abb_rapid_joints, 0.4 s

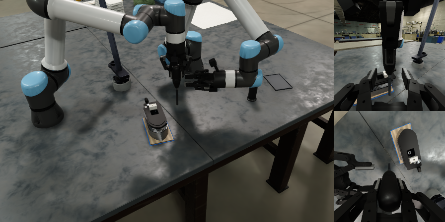R joints 46 20 82 101 91 80, 404 119 246, 0 -2 -100, -57 -82 1, 35. L joints -9 24 102 39 43 2, 436 164 212, -57 -82 -4, -82 57 0, 56. Camera 1306 -400 865, -70 36 -62, 49 87 -5
T_ROB_R: MoveAbsJ [45.6,19.5,81.7,101.0,90.5,80.5], vmax, fine, tool0;
T_ROB_R: g_MoveTo 35.4;
T_ROB_L: MoveAbsJ [-8.6,24.4,101.5,39.1,43.5,2.0], vmax, fine, tool0;
T_ROB_L: g_MoveTo 55.8;

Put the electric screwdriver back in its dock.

T_ROB_R: MoveAbsJ [45.6,19.5,81.6,100.9,90.5,80.5], vmax, fine, tool0;
T_ROB_R: g_MoveTo 0.0;
T_ROB_L: MoveAbsJ [-5.3,22.7,104.4,40.3,40.3,2.4], vmax, fine, tool0;
